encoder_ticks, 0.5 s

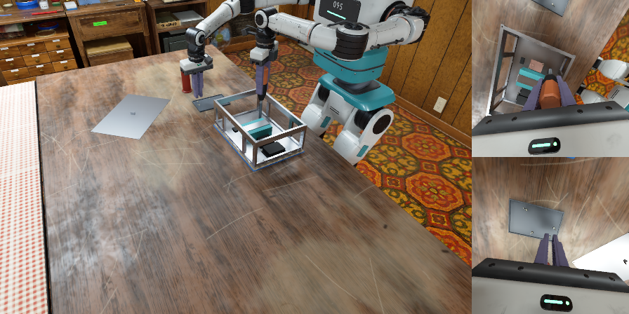R joints 85 25 -101 51 -89 78 -68, 611 -262 810, 0 -7 -100, 100 8 0, 10. L joints 93 13 -91 89 -87 89 18, 450 2 925, 0 -1 -100, -85 -53 0, 34. Torso joints 343. Base. Camera 1041 936 1522, -35 -68 -65, -89 46 0
3012,2330,895,2623,1040,2934,1275,10,3105,2193,1017,3056,1057,3066,2250,34,343,0,0,2048

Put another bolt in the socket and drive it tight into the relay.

2988,2323,892,2604,1034,2911,1257,10,3105,2192,1017,3052,1056,3066,2247,24,343,0,0,2048
